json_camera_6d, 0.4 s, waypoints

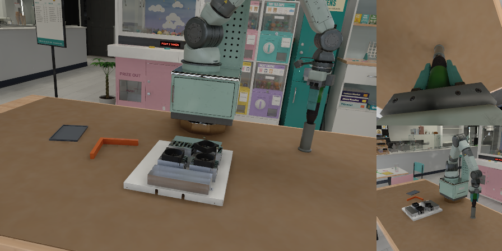R 442 -71 1073, -7 94 33, 64 -21 74, 37. Camera 428, 7 -94 -33
{"arm": {"position": [0.442, -0.071, 1.073], "rotation": [-0.763, -0.264, 0.590, 0.642, -0.207, 0.738], "gripper": 0.037}}

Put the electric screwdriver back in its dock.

{"arm": {"position": [0.442, -0.066, 1.075], "rotation": [-0.763, -0.265, 0.589, 0.643, -0.216, 0.735], "gripper": 0.027}}
